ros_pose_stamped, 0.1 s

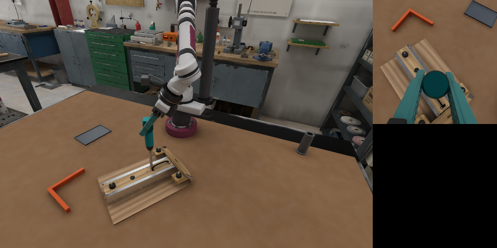R 356 23 234, 15 -53 -83, -97 -26 0, 34. Camera 785 337 599, -78 -30 -55, -39 92 4
pose: {position: {x: 0.3563, y: 0.0230, z: 0.2345}, orientation: {x: 0.760, y: -0.582, z: 0.230, w: 0.174}}
gripper: {position: 0.0340}

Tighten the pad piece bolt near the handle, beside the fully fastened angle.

pose: {position: {x: 0.3571, y: 0.0222, z: 0.2296}, orientation: {x: 0.761, y: -0.582, z: 0.229, w: 0.174}}
gripper: {position: 0.0250}
